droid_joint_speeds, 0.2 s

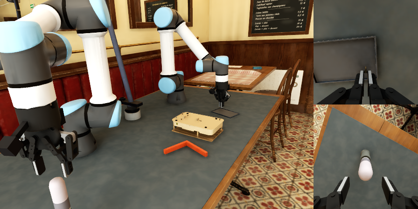R joints -51 3 104 107 90 12, 473 -719 994, -1 1 -100, -89 -45 1, 61. L joints -14 -1 141 141 91 -126, 430 376 807, 1 2 -100, -92 39 0, 6. Camera 914 -887 1257, -59 74 -32, 79 61 -6

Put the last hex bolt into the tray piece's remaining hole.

[0.00, 0.00, 0.00, 0.00, 0.00, 0.00, 0.28, 0.60, -0.10, -0.21, -0.15, 0.34, 0.67, 1.00]
